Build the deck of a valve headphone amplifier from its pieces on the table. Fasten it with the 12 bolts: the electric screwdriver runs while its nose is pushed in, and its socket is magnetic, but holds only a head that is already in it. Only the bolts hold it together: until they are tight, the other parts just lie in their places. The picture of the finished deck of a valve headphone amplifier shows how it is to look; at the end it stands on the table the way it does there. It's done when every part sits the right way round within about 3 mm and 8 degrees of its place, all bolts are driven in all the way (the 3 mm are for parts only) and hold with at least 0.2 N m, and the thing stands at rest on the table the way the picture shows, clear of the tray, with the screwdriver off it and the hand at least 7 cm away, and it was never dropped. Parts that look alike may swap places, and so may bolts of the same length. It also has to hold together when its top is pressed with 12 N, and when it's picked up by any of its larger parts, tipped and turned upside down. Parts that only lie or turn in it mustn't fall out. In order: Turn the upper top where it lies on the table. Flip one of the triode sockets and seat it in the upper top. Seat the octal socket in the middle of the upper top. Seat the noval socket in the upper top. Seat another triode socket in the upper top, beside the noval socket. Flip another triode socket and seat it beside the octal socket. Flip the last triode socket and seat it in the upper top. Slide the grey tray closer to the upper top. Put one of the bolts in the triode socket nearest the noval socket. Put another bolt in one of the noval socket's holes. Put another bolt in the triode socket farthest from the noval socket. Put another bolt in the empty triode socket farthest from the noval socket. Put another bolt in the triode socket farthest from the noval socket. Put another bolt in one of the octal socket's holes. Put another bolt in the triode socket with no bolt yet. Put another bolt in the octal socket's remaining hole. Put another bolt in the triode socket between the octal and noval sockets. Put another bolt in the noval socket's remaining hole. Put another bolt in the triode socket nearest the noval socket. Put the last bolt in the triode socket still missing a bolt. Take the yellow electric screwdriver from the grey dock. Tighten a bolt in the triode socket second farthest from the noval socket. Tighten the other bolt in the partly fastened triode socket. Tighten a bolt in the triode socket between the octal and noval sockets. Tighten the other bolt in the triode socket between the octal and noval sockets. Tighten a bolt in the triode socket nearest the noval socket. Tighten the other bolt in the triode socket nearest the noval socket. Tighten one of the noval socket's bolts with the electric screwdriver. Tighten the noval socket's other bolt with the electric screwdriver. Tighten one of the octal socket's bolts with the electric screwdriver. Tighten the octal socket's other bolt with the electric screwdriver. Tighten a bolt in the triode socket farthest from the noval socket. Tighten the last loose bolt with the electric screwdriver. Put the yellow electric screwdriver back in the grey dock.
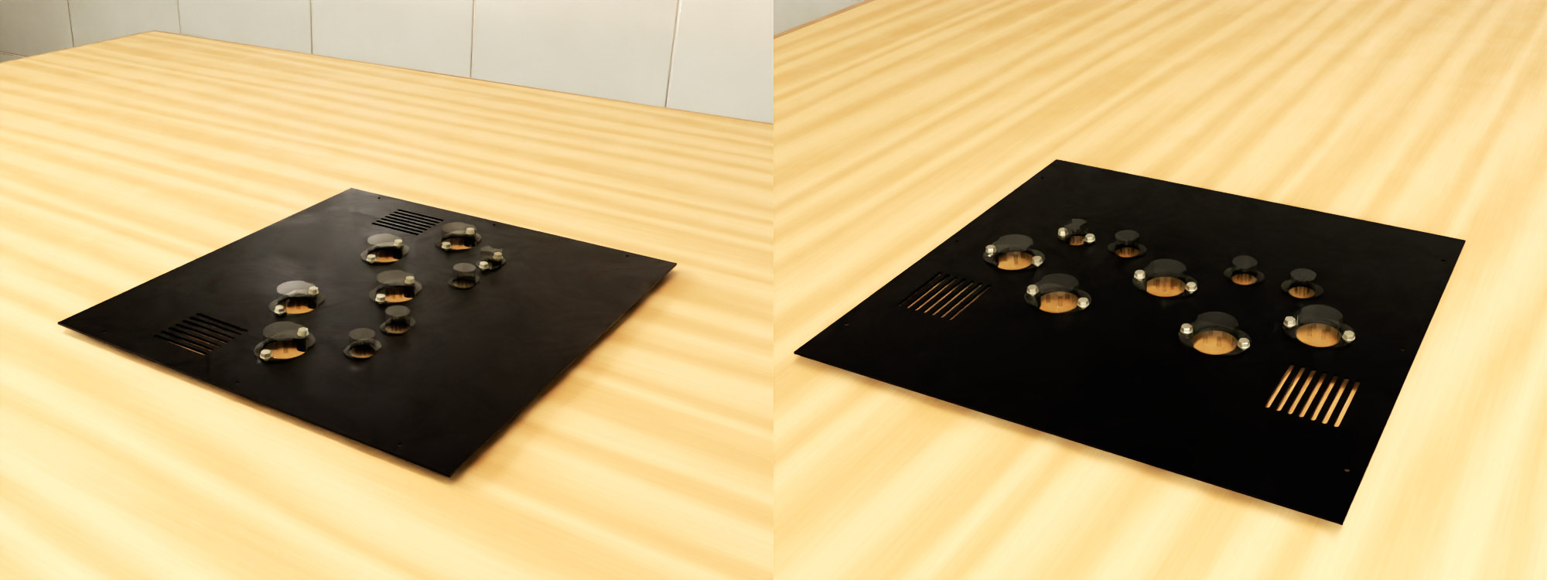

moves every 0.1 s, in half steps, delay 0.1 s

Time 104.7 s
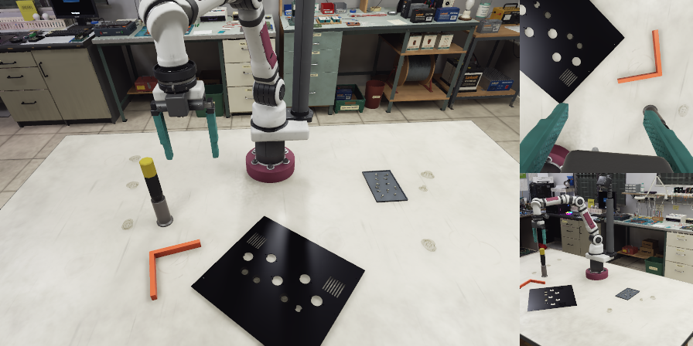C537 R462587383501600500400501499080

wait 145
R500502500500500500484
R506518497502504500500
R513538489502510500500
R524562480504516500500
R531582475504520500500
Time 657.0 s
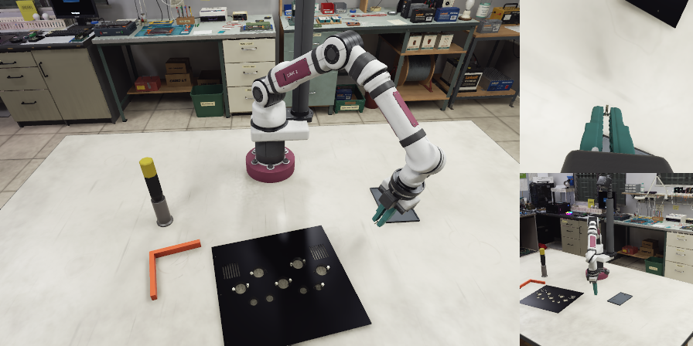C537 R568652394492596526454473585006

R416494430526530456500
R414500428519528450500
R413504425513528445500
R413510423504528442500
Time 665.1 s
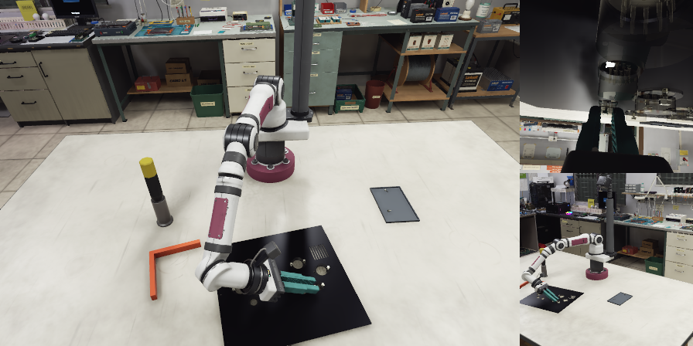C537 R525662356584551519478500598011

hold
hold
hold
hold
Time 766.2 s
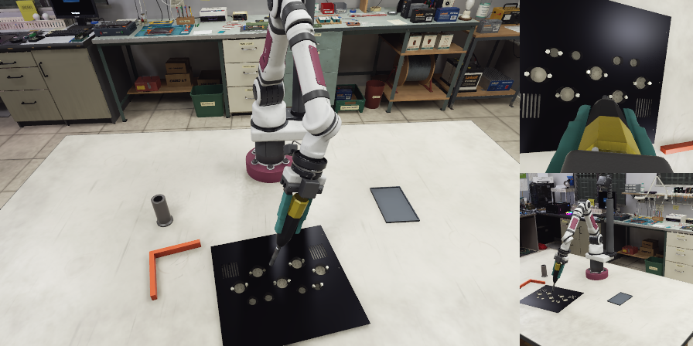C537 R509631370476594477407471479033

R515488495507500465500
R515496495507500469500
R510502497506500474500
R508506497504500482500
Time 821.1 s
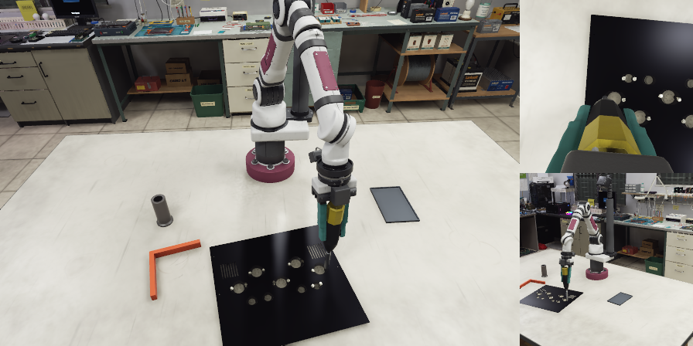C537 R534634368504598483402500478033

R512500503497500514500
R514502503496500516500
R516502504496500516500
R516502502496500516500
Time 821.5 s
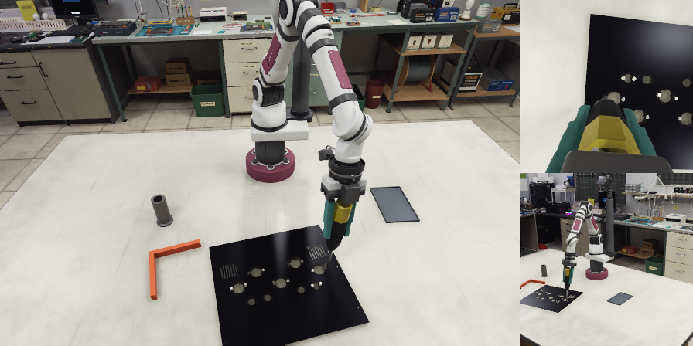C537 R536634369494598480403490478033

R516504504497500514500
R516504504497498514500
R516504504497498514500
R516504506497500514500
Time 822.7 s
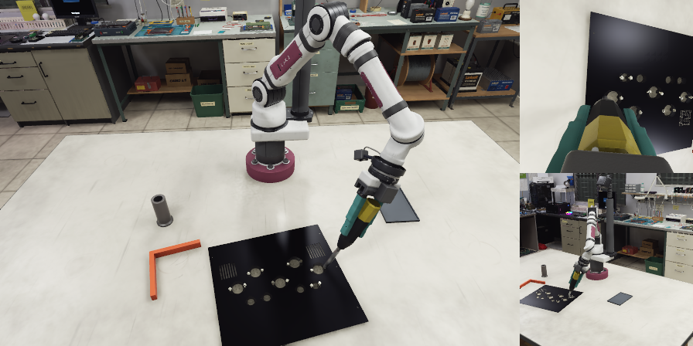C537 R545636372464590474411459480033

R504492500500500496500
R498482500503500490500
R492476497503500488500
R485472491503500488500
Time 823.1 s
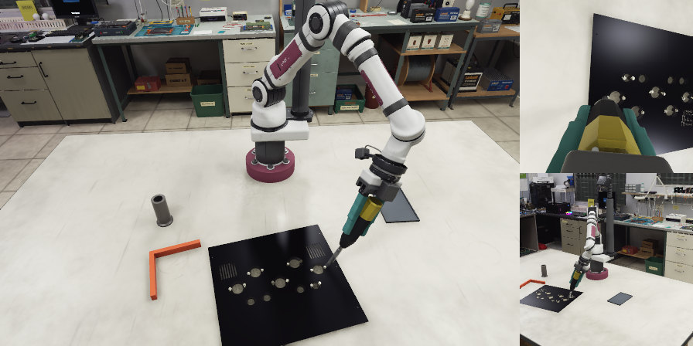C537 R546635372467591474410461480033

R478472480503500486500
R465476463504500478500
R452480451507500471500
R445486445507500467500
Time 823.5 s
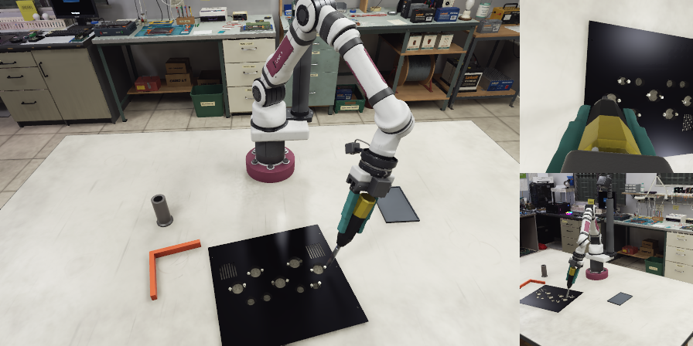C537 R541630368478595477406473479033

R443492446505500466500
R454504455504500474500
R469504469502500482500
R483502484501500490500
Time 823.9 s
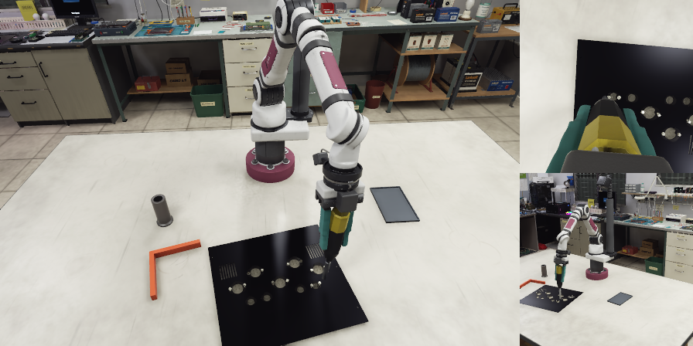C537 R531629357500598482402496478033

hold
hold
hold
hold
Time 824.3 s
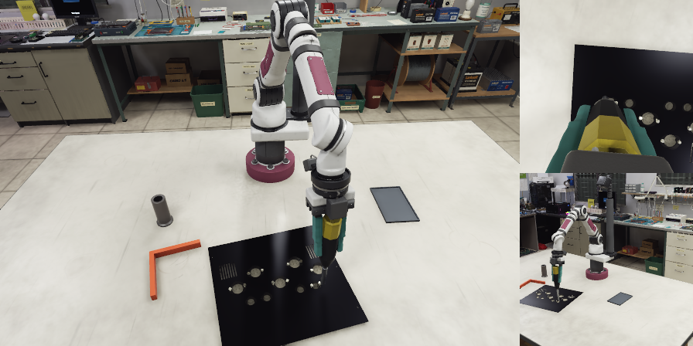C537 R529630355505598482402501478033

hold
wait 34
R500500502
R497506508
R494510516
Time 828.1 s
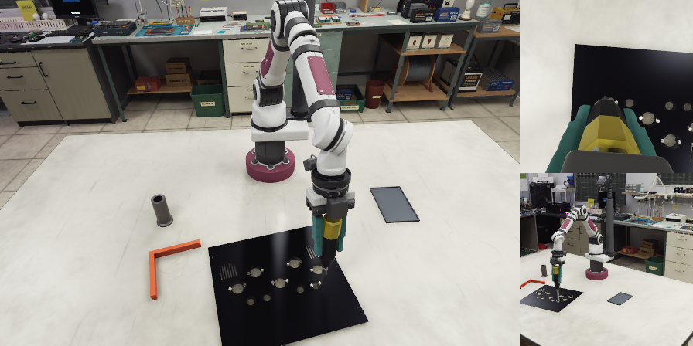C537 R529630355505598482402501478033

R495510514
R497506508
R498502502
R498500500
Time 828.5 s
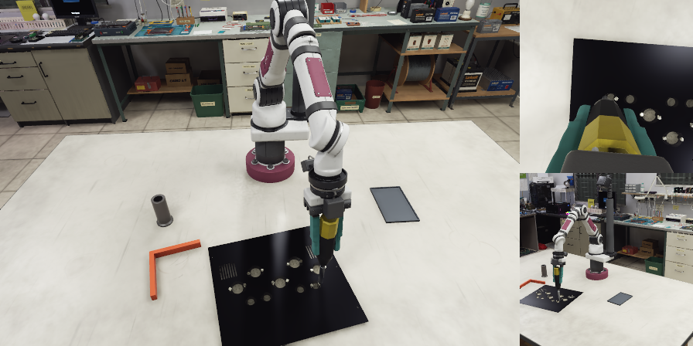C537 R528632358505598482402501478033

R498500500
R498500500
R500502500
hold
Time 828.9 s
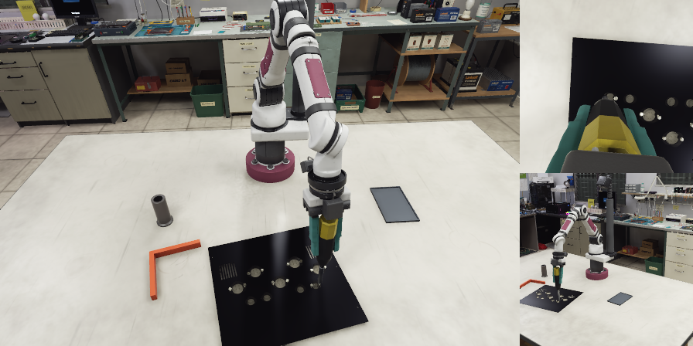C537 R528633358505598482402501478033

R500500500
R500502498
hold
R500502498
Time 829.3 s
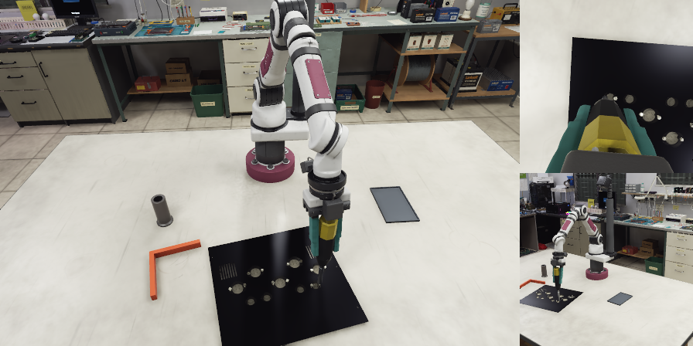C537 R528633357505598482402501478033

R500502500
R500504500
R500506500
R500510500
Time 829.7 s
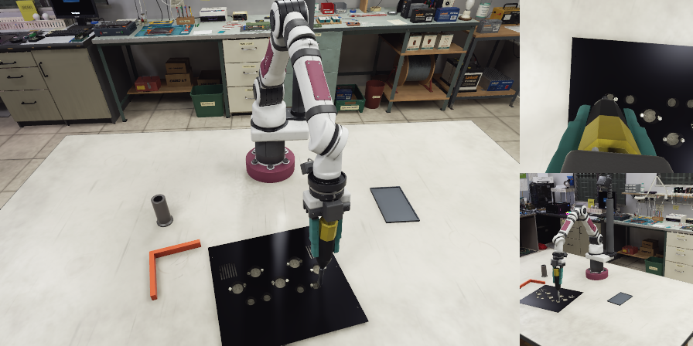C537 R528633357505598482402501478033

hold
hold
hold
hold
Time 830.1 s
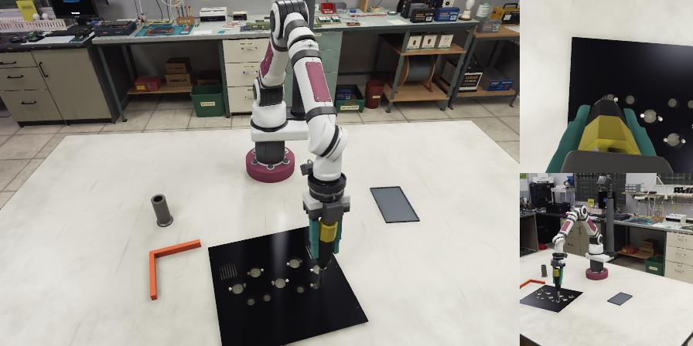C537 R528634357505598482402501478033

R498506500
hold
hold
R500506500500500502500
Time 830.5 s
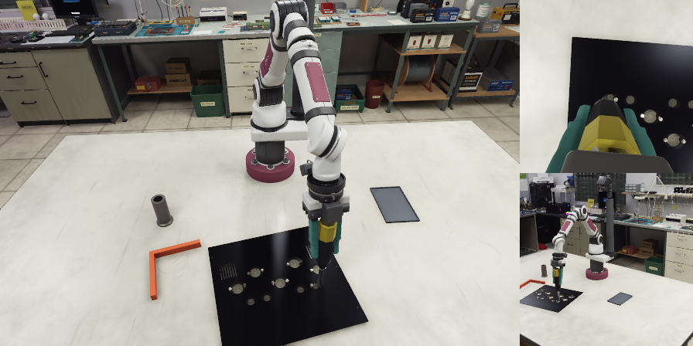C537 R528634357505598482402501478033

hold
hold
hold
hold
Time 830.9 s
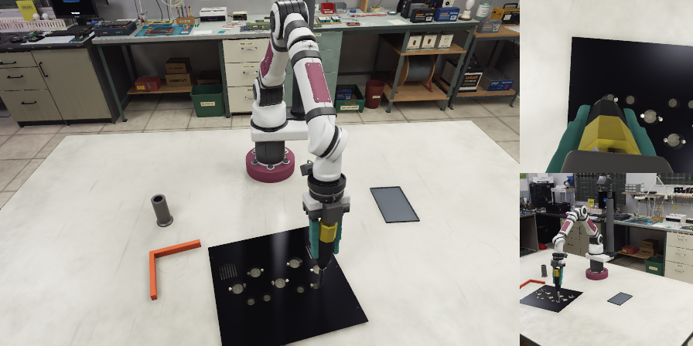C537 R528634357505598483402501478033

R500506502
hold
hold
R500506500
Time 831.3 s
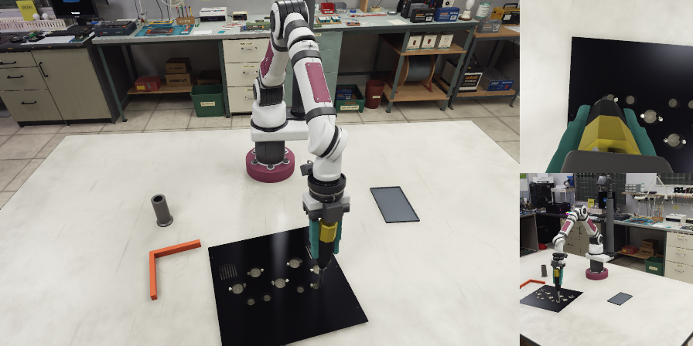C537 R528634357505598482402501478033

hold
hold
hold
hold
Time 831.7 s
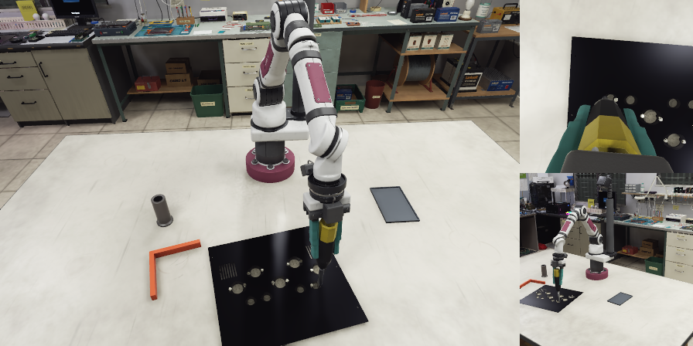C537 R528635357504598482402500478033

R498506500
hold
hold
hold
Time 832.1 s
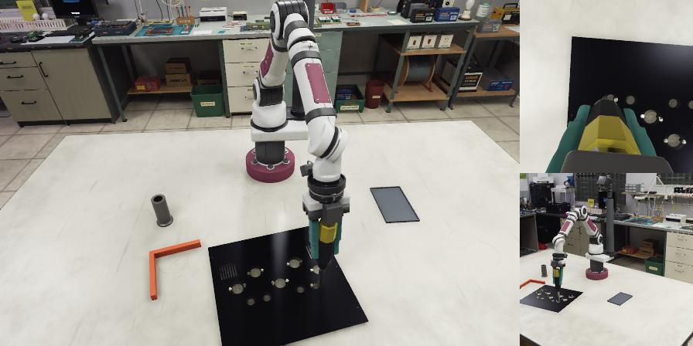C537 R528635357505598483402501478033

hold
hold
hold
hold
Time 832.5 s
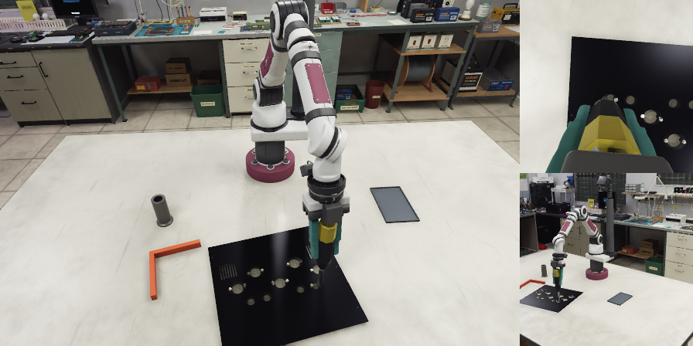C537 R528635357505598483402501478033

hold
hold
hold
hold
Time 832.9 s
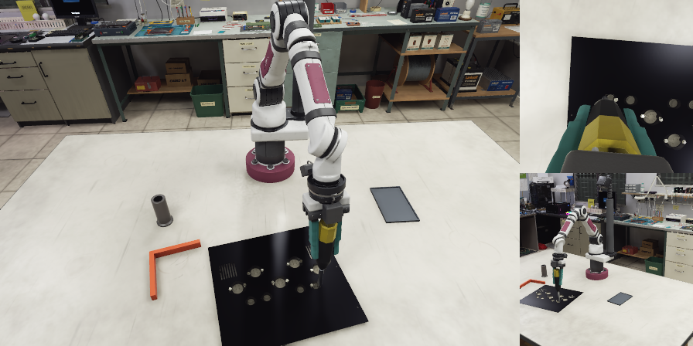C537 R528635357505598483402501478033

hold
hold
hold
hold
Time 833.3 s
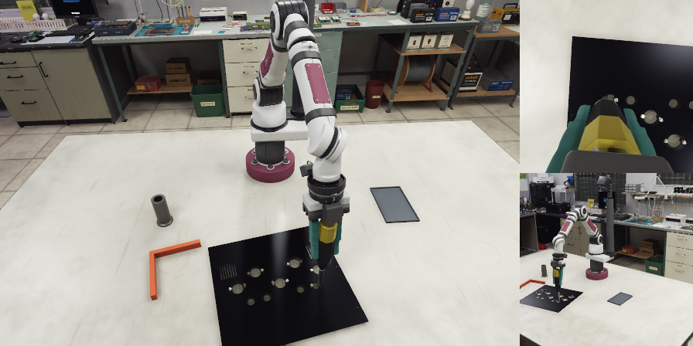C537 R528635357505598483403501478033

hold
hold
hold
hold
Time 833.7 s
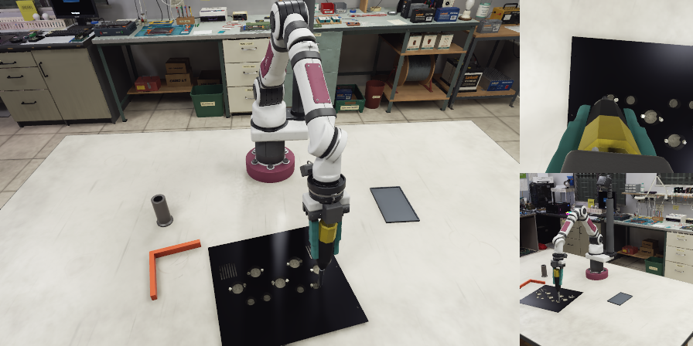C537 R528635357505598483402501478033

hold
R498498502
R500496502500500504500
R504498500499500506500
R508500501499500510500
R512500503497500514500
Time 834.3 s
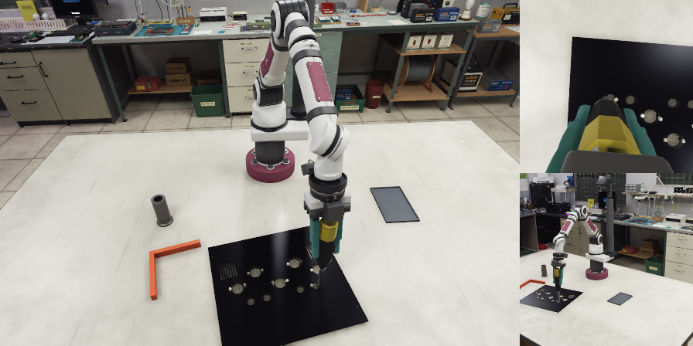C537 R528634357503598482402499478033

R516500506496500516500
R516500506496500516500
R516502506497500514500
R516502506497500514500
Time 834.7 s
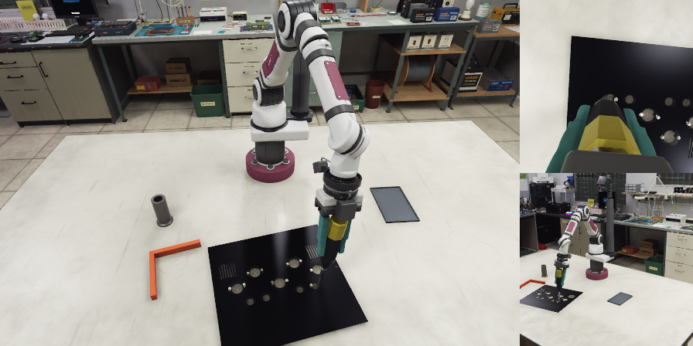C537 R531634358493598480403488478033

R516502506499500514500
R516502506499500514500
R518502504499500512500
R518502504499500512500
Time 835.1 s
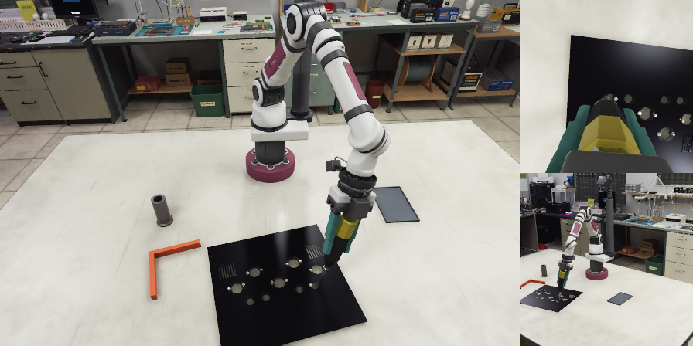C537 R534635359482596477405477479033

R518502504497500512500
R518504506495500512500
R518504504497498512500
R518504504497498512500
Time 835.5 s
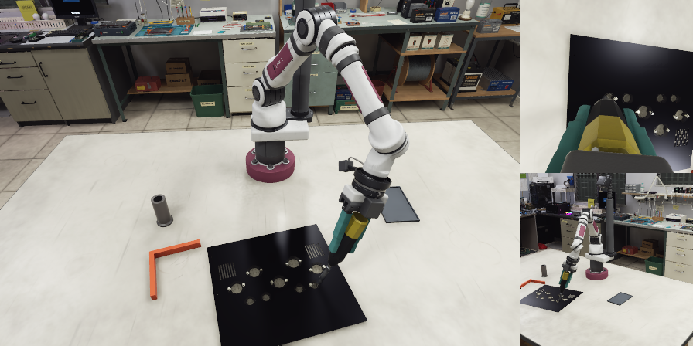C537 R537636360471592475408466480033

R516502504497500510500
R512502501500500504500
R510498501
R506496501
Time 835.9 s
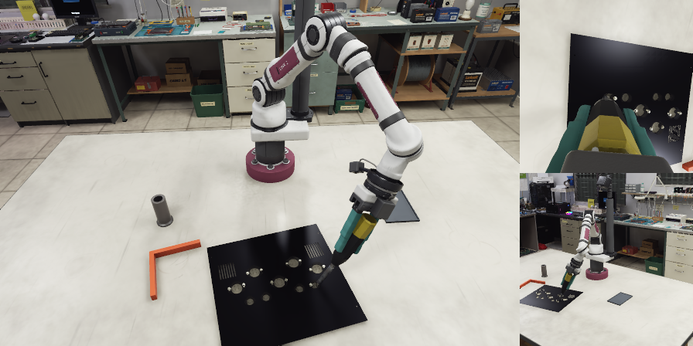C537 R540636361463589473412458480033

R500490500501500494500
R494482499501500490500
R488474497503500486500
R482472494503500486500
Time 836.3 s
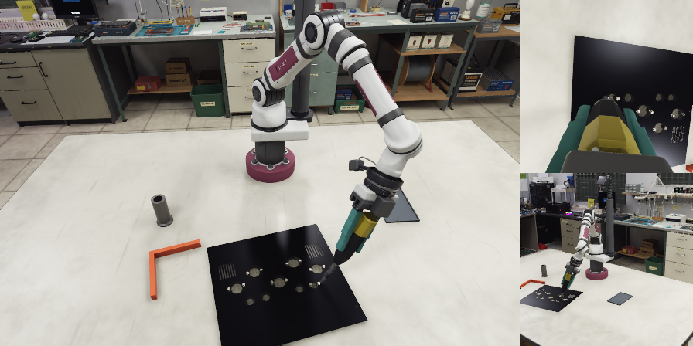C537 R540635360468591474410462480033

R471472489504500482500
R458472482506500476500
R446478479509500469500
R442488480507500467500
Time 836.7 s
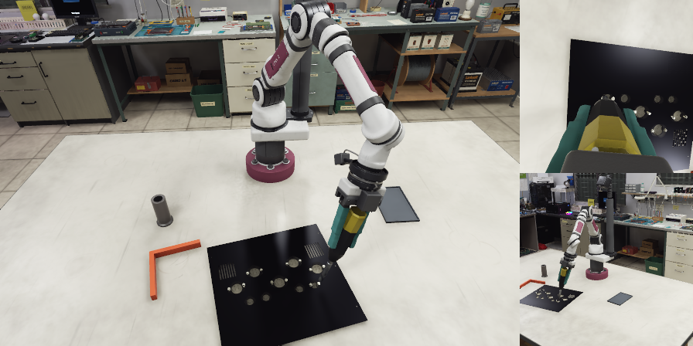C537 R535630358481595477405476478033

R447496483505500470500
R459504486504500478500
R475506492503502486500
R490506497503500492500
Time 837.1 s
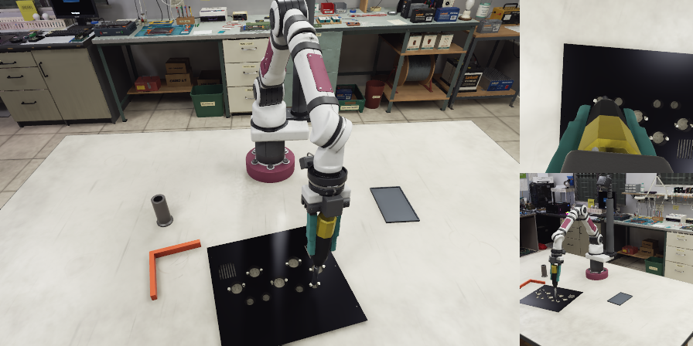C537 R524629355501598481403497478033

R498498500500500498500
R500496500
hold
hold
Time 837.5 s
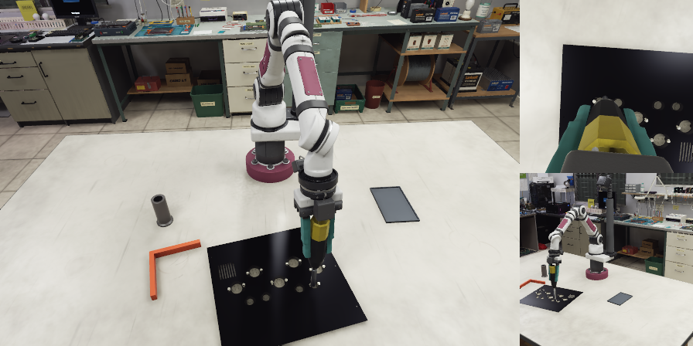C537 R523629354504598482402500478033

hold
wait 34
R497502506
R493510513
R491512515
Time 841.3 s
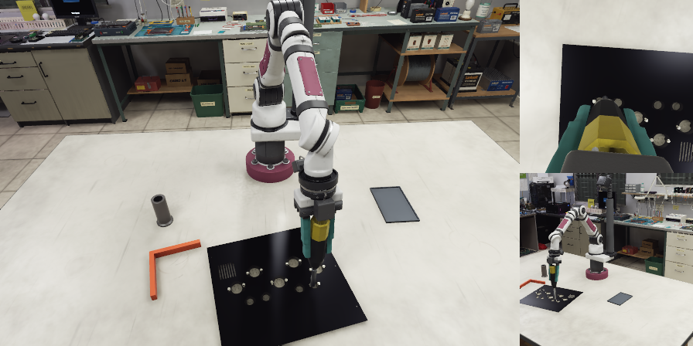C537 R523630354504598482402500478033

R495508512502500500500
R501502506
R504500502
R504500500
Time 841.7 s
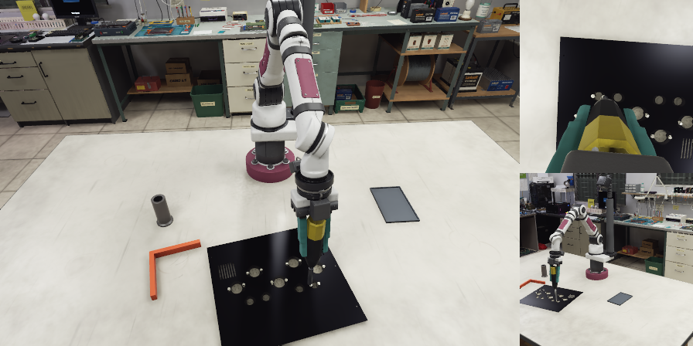C537 R522632357504598482402500478033

R502502500
R502502498
R500502500
R500500500
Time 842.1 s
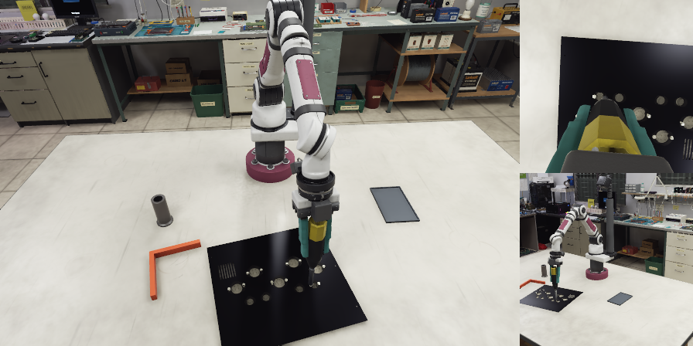C537 R522633357504598482402500478033

hold
R500502500
hold
R500506500
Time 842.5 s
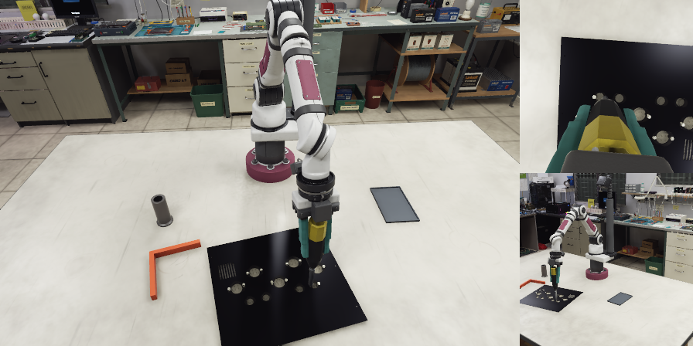C537 R522633357504598482402500478033

R500508500
R500508500
R500510500
R500508500
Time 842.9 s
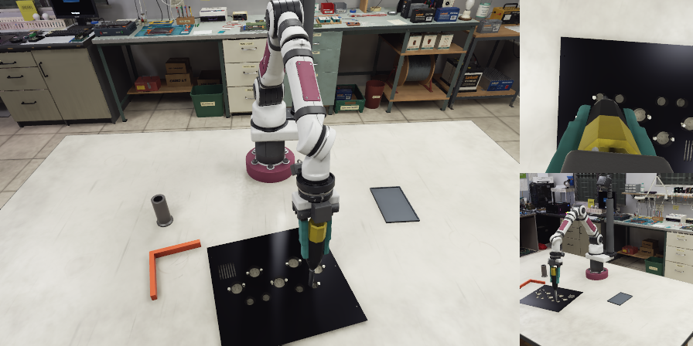C537 R522634357504598482402500478033

R502508502
hold
R500506500
hold
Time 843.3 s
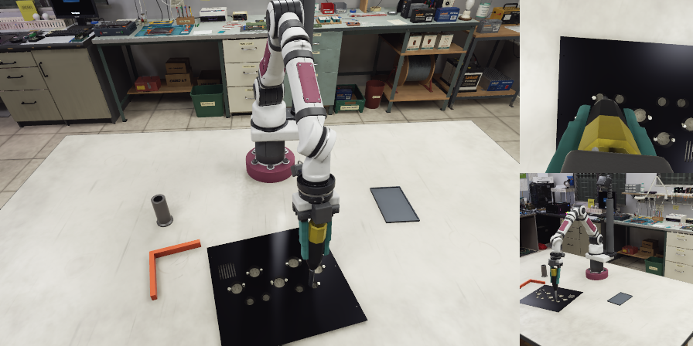C537 R522634357504598482402500478033

hold
hold
hold
hold
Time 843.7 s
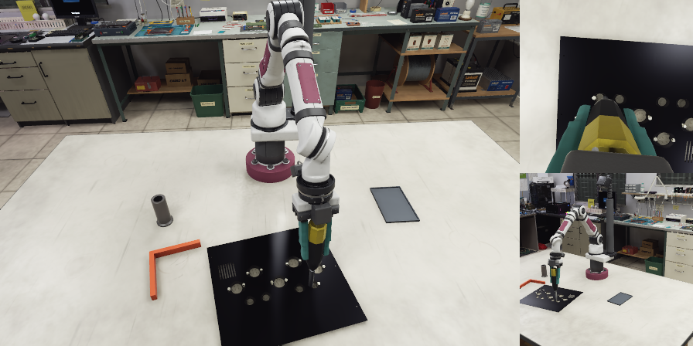C537 R522634356504598482402500478033

hold
hold
hold
R500506502
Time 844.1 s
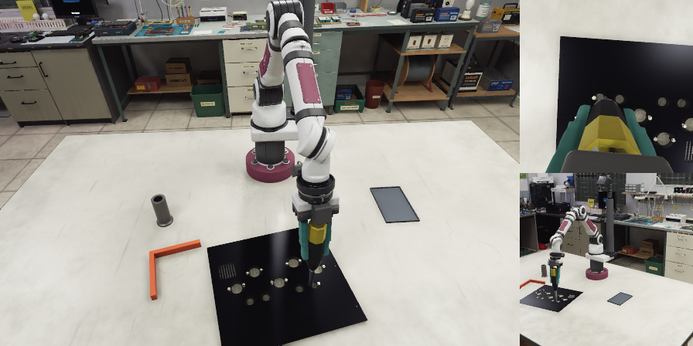C537 R522634356504598482402500478033

hold
hold
hold
R500506500
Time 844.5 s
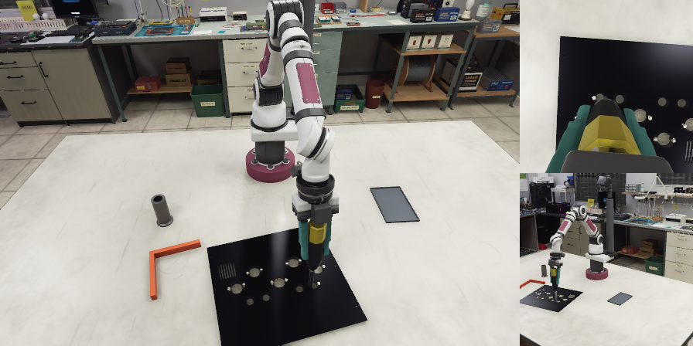C537 R522634357504598482402500478033

hold
hold
hold
hold
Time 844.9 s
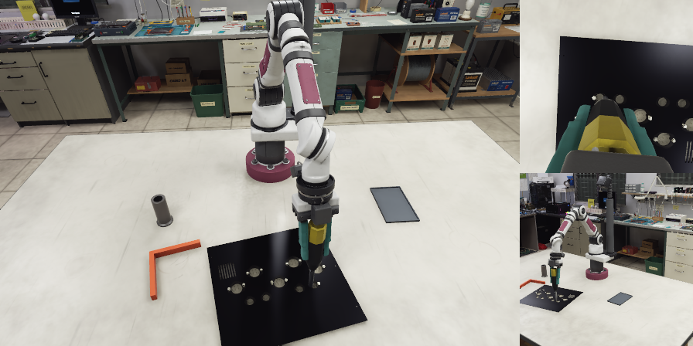C537 R522635357504598482402500478033

hold
R500506500
hold
hold
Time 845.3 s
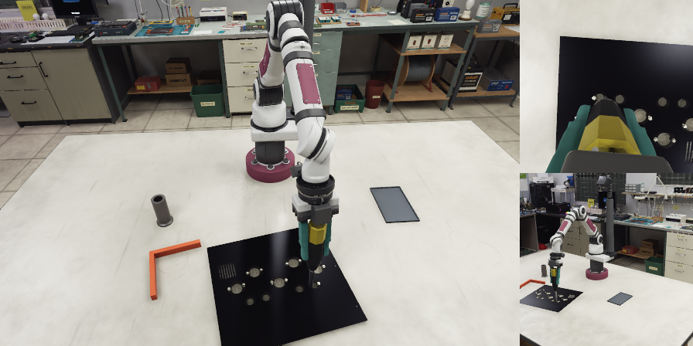C537 R522635356504598482402500478033

R500506502
hold
hold
hold
